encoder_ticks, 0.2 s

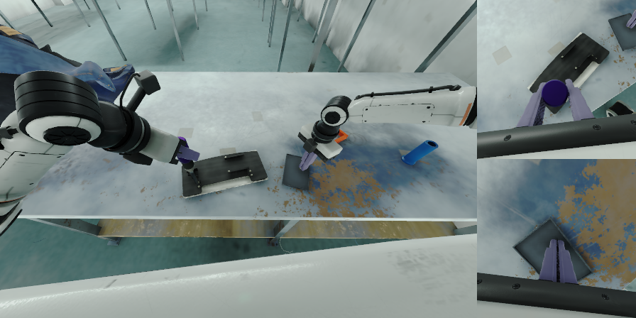R joints 97 52 -122 99 90 -63 115, 457 -297 15, 0 0 -100, -93 -36 0, 2. L joints 56 38 -47 135 59 -102 44, 418 100 199, 43 -26 -86, -53 -85 0, 37. Torso joints 334. Base. Head -6 54. Camera 143 -7 533, 59 -6 -81, -10 -99 0
3146,2634,659,3169,3071,1333,3351,2,2681,2483,1511,3586,2720,892,2547,37,334,0,0,2048,1980,2662

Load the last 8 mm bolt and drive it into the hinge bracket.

3144,2634,658,3168,3069,1336,3352,0,2683,2482,1511,3585,2722,890,2547,1,333,0,0,2048,1979,2662
